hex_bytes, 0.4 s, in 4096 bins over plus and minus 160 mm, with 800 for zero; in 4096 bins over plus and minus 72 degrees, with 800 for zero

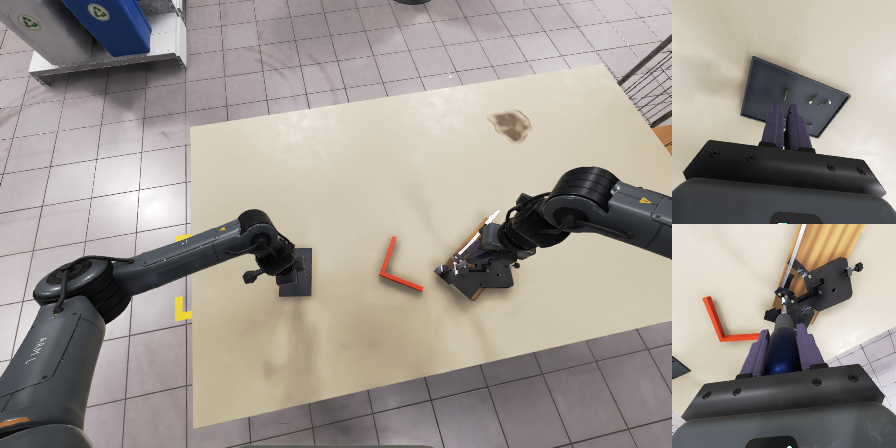R 359 656 178, 1 100 1, 97 -1 -26, 35. L -125 808 157, 5 100 1, -19 0 98, 9. Base. Head 0 69. Camera 852, 0 93 36, 100 0 0

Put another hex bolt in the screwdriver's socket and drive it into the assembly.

7FD800811800800800FFF800800800800800800E69800800800800800
